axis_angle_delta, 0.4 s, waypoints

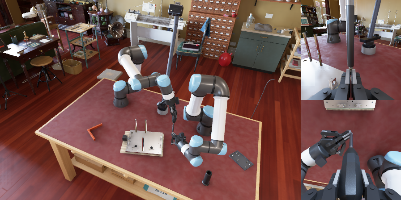R 344 211 333, -11 32 -94, -94 -34 0, 32. L 358 231 133, -63 -76 -13, -77 64 -1, 2. Camera 1371 488 1252, -72 -33 -61, -42 91 2

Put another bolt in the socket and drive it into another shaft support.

right position: 0.0 0.0 0.1; rotation: 0.97 -0.23 0.08 0.5; gripper: 2.2
left position: 0.0 0.0 0.9; rotation: 0.10 0.72 -0.69 0.1; gripper: 0.0
